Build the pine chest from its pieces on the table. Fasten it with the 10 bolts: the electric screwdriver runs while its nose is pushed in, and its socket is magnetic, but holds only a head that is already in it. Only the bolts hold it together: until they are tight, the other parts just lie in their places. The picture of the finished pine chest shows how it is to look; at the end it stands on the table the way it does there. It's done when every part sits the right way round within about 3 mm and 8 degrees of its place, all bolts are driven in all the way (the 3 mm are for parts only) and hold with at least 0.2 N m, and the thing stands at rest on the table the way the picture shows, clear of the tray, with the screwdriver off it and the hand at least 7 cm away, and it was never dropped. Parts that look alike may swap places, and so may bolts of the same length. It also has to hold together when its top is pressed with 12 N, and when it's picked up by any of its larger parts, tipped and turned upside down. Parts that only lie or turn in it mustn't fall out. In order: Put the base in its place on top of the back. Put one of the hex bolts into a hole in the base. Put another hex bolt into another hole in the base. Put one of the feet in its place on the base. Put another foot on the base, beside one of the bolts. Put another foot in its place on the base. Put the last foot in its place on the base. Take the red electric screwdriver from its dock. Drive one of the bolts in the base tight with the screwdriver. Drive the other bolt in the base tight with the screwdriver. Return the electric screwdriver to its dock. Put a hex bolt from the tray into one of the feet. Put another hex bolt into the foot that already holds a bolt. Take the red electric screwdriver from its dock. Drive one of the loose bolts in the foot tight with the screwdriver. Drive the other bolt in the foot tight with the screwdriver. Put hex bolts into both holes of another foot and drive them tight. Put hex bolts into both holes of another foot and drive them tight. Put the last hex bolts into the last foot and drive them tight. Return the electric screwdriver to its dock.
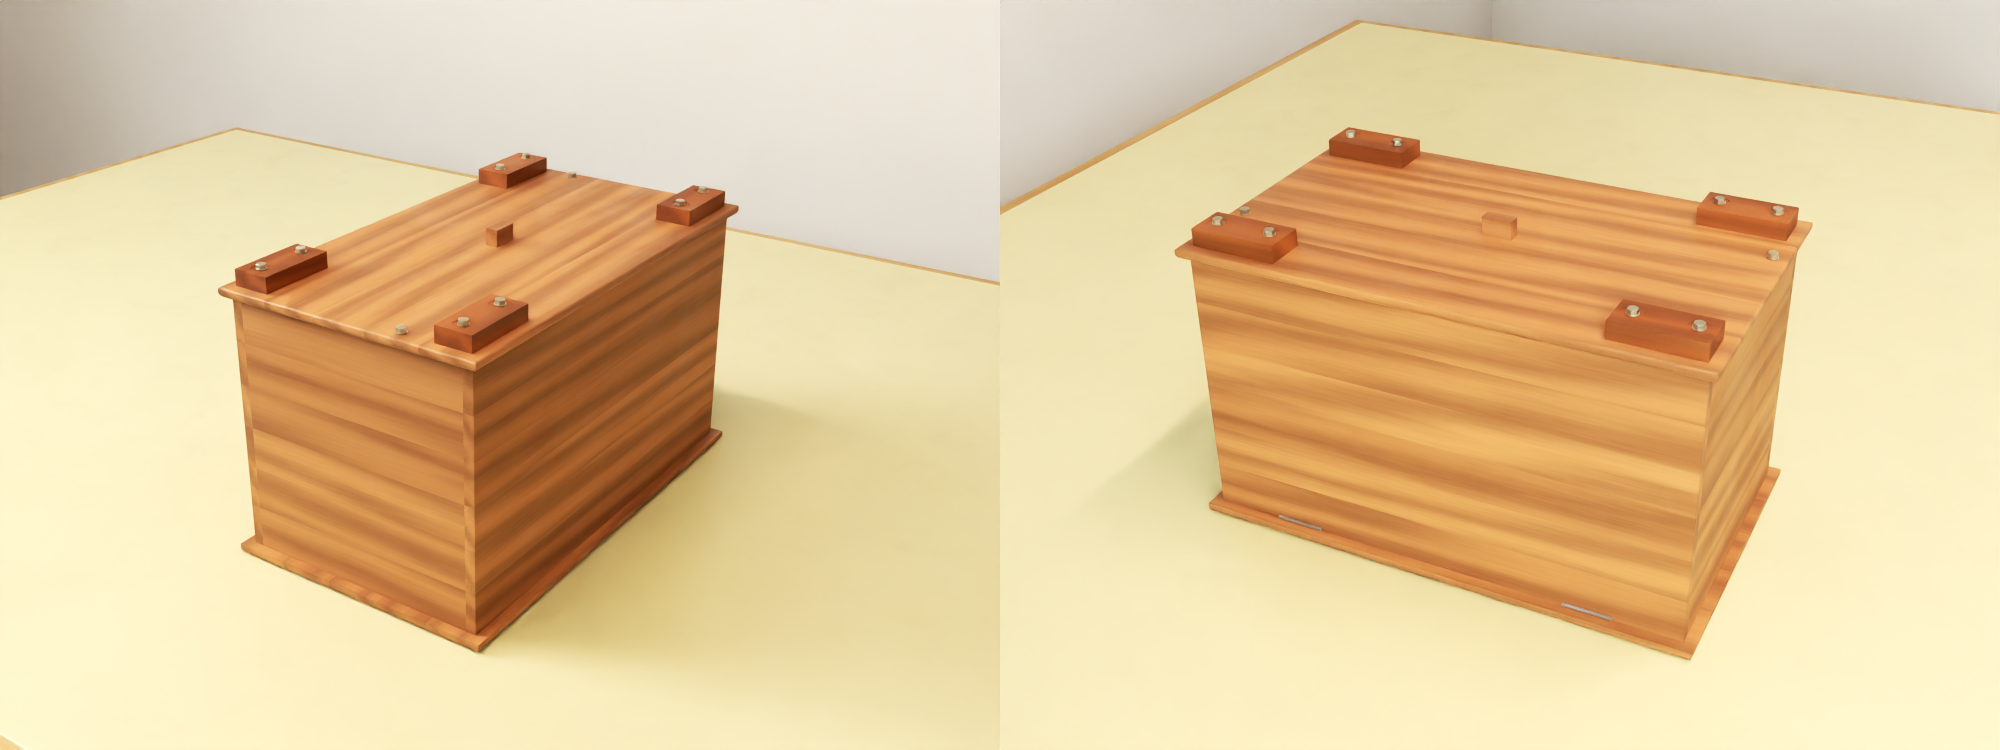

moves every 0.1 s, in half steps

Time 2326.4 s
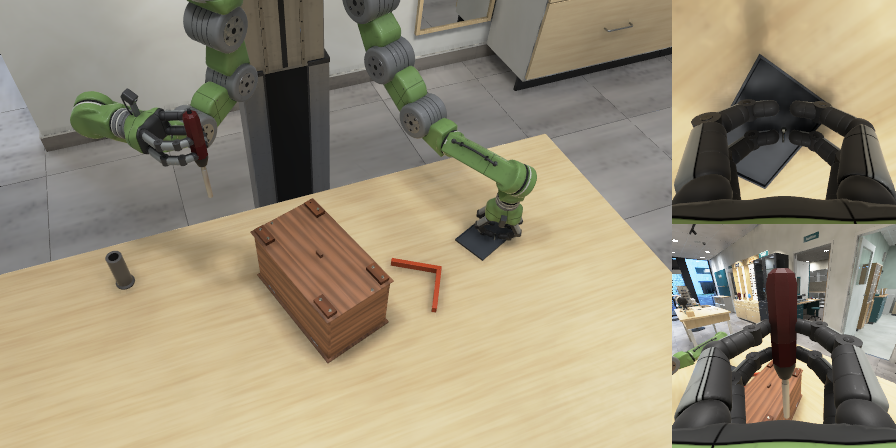C549 R436679454591492459459501409020t519481645i518517645m482518646r482482645e412734530 L614802506504598517597500476010t518513630i518487630m482487630r482514630e559740553

L500504502t500499500i500501500m500501500r500499500
L500504502i500502499m500502499r500498499
Lt500497499i500505498m500505498r500495498
Lt500495497i500508496m500508496r500492496
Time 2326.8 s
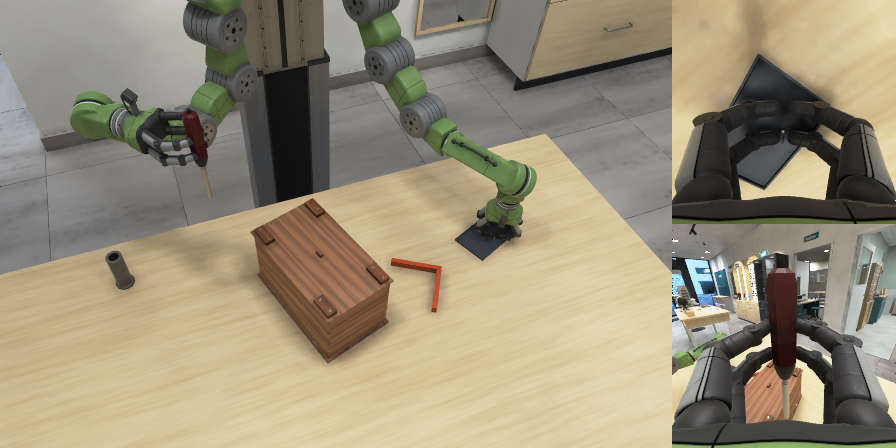C549 R436679454591492459459501409020t519481645i518517645m482518646r482482645e412734530 L614802506505598517597500476007t518512630i518489629m482490629r482511629e560740553

Lt500496498i500506497m500505498r500495498
L497502504t500497499i500504498m500504499r500495499
Li500502500m500502500r500497500
Lm500503499r500496499
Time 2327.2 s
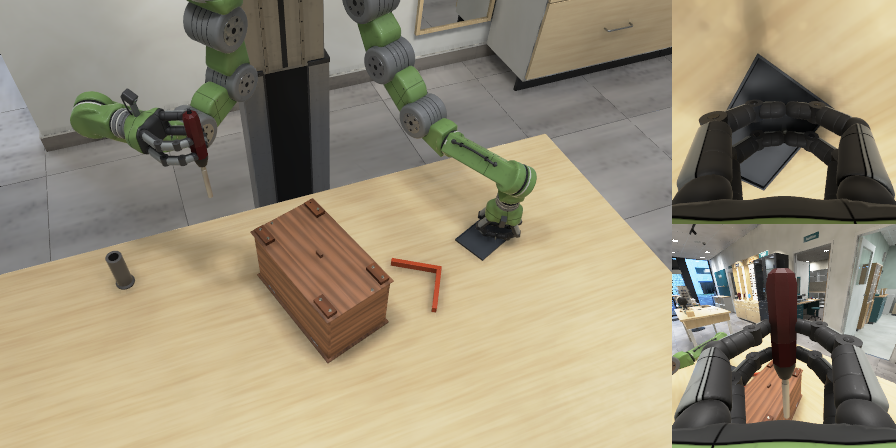C549 R436679454591492460459501409020t519481645i518517645m482518646r482482645e412734530 L614802506505598517597499476000t518508628i518494627m482493628r482508628e559740554

Lt500498499i500503499m500504498
Lt500497499i500504499m500505498r500494498
Li500503500m500504499r500495499
Li500503499m500505498r500495498
